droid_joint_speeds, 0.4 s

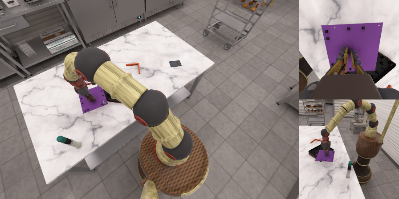R joints -18 36 29 71 -2 44 -57, 676 199 132, 1 -3 -100, 97 -23 1, 10. Torso joints 271. Base. Camera 32 154 984, 38 -30 -88, -62 -78 1

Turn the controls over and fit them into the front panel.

[0.23, -0.13, 0.07, 0.16, 0.04, -0.11, -0.98, 1.00, 0.000, 0.000, 0.000, 0.000]
